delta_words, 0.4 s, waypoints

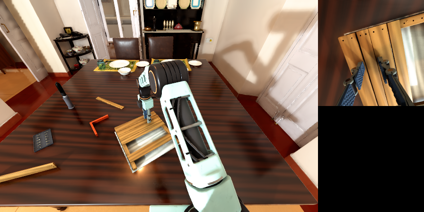R -80 624 591, 1 100 0, 53 0 -85, 38. Base. Camera 689, 0 66 75, 100 0 0

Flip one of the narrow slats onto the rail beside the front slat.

R up 6 tipaway 0 close 1
